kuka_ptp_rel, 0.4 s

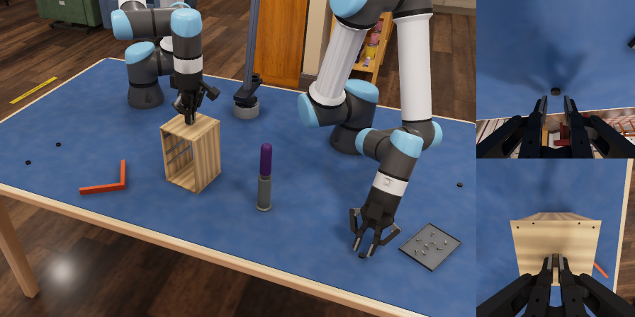R joints 34 10 97 106 91 -45, 437 -9 224, 0 -4 -100, 98 -18 0, 7. L joints -40 18 137 173 66 -51, 565 536 37, 49 -13 -86, 26 97 0, 27. Camera 1363 506 845, -75 -30 -59, -37 93 0

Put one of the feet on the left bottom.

R: PTP_REL {A1 -0.92, A2 -0.83, A3 1.87, A4 2.21, A5 -1.53, A6 -0.93}
R: GRIP(0.0)
